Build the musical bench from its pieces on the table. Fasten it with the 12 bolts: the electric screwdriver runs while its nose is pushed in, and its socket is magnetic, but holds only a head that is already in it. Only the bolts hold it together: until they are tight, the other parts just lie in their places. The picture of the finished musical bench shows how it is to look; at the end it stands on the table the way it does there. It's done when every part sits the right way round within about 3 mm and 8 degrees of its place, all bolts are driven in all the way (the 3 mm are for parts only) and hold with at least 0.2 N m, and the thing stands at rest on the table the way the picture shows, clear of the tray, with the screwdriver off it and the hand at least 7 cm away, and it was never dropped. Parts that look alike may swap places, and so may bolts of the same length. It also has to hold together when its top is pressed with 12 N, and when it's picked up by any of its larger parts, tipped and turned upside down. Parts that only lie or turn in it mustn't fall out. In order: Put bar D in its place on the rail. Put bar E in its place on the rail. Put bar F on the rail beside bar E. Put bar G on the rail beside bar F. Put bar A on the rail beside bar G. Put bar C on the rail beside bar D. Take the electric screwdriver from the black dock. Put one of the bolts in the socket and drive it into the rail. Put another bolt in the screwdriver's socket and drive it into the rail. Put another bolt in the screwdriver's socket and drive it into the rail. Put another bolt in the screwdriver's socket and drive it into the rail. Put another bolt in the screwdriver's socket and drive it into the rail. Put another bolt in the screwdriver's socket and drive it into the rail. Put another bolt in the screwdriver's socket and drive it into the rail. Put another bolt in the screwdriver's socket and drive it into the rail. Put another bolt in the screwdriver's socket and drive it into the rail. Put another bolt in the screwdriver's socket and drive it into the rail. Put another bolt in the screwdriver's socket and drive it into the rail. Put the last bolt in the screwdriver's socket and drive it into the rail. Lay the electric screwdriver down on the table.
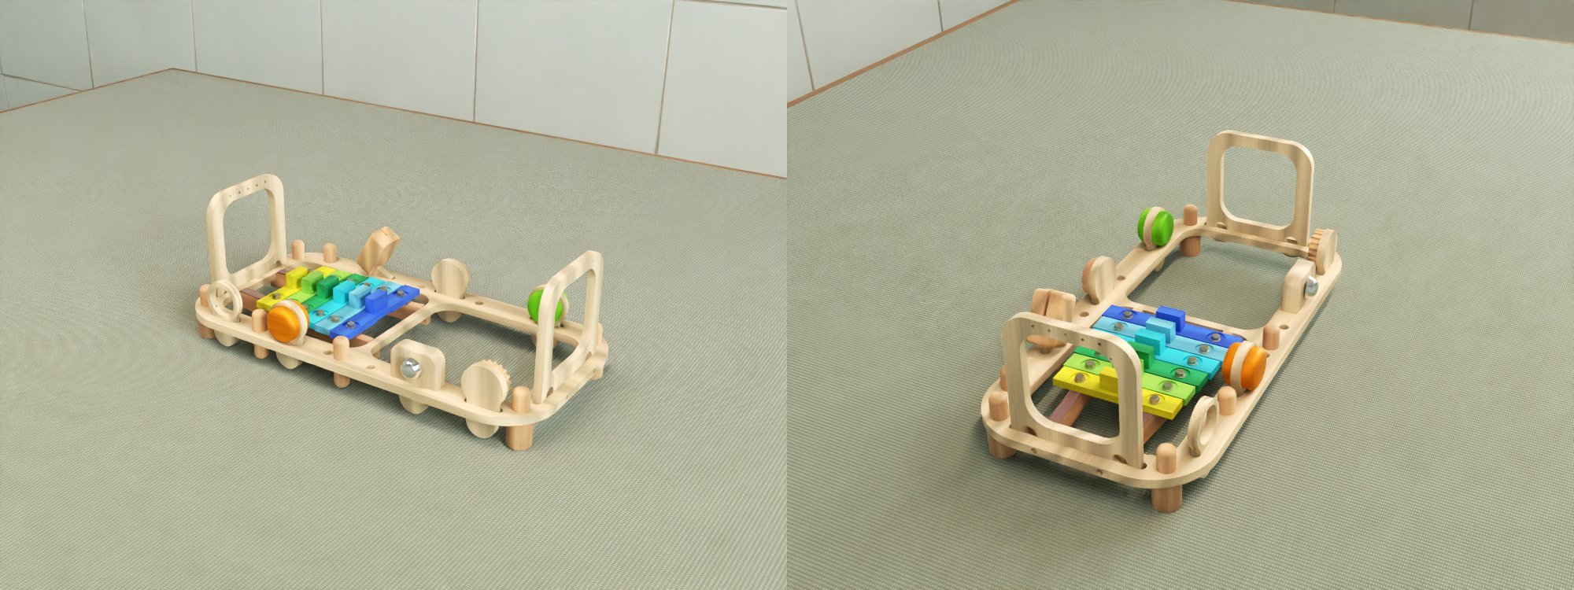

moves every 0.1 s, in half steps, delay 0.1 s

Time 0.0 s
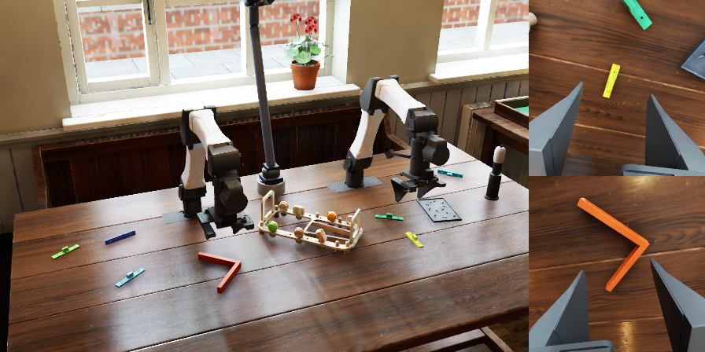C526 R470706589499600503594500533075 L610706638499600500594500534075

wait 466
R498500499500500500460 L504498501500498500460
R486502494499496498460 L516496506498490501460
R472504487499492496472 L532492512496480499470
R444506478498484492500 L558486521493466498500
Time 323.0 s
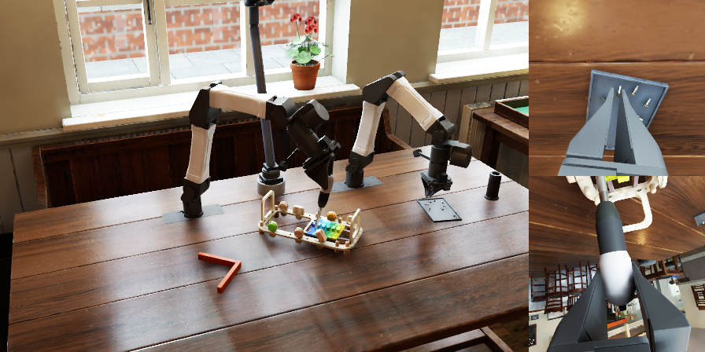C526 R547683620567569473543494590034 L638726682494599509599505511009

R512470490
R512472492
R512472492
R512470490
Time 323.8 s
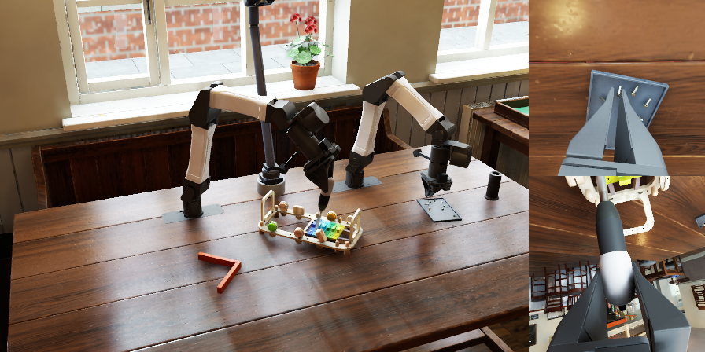C526 R548684620567569473543494590034 L638726682494599509599505511009

hold
R512468490
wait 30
R512466497 L503508503
R509466502491500484500 L505512503
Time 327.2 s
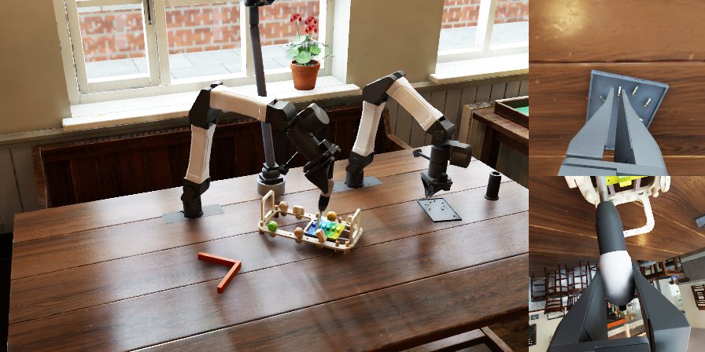C526 R548685620567569473543494590034 L638727683494599509599505511009

R502466501489500482500 L505516503502502501500
R495468504488500478500 L505518503
R490468503489500476500 L503520503502502499500
R487470504489500476500 L501520504
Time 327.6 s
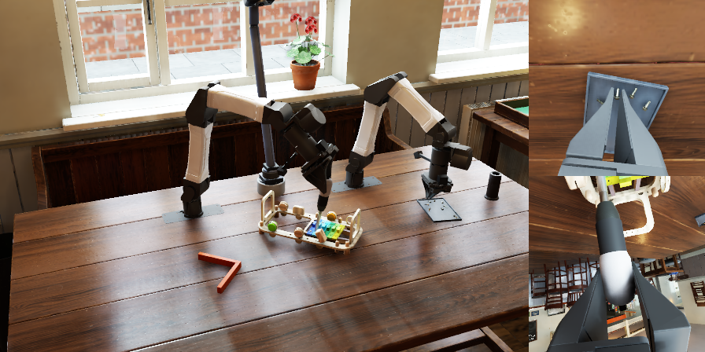C526 R546685621570566471543494590034 L638729683494599509599505510009

R485474506490500478500 L501518504
R483480505490500480500 L501514504
R483492507 L501510502
R482506509495500491500 L502508501
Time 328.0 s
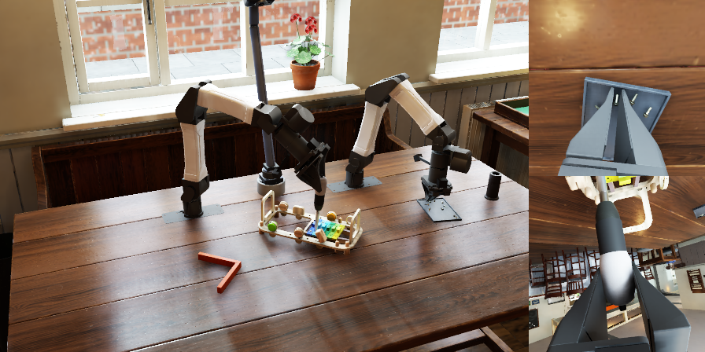C526 R542685622575558468543494590034 L638731683494599509599505510009

R477524508501500502500
R469544509506500515500 L502508501501500502497
R463564515509500525500
R452582522513500532500
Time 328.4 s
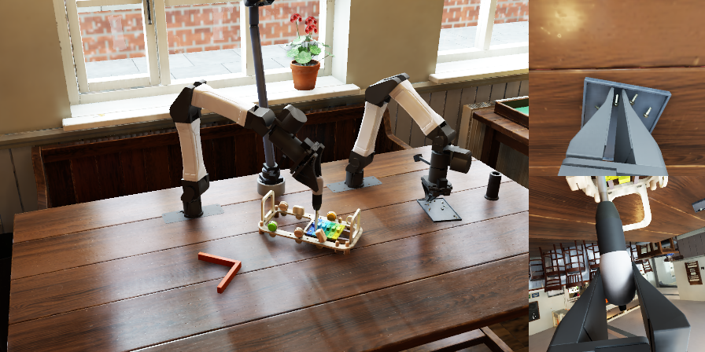C526 R541685623577556468542494590034 L639731683494599509599505510003

R439600525517502539500 L501508502500502500505
R426616527519502547500 L501508502500502500497
R423622530520502550500 L502508501500500500497
R422624534
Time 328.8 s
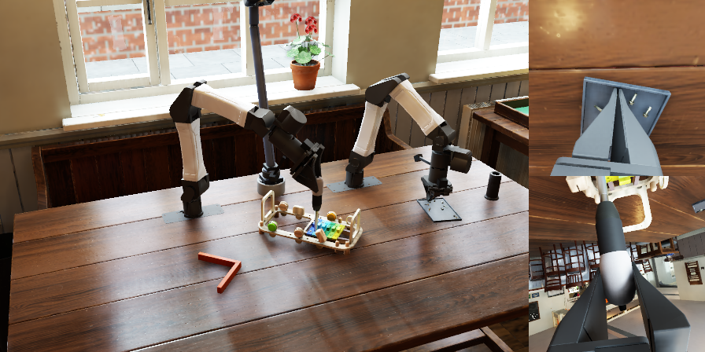C526 R541686623576556468542494590034 L639731683494599509599505510002

R422622532521502552500
hold
R425626529 L501508502501500502507
hold
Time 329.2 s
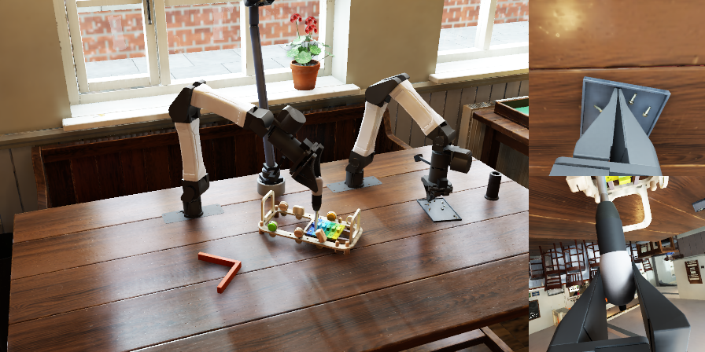C526 R541686624577556468542495590034 L639731683494599509599505510002

hold
R423624530
hold
hold
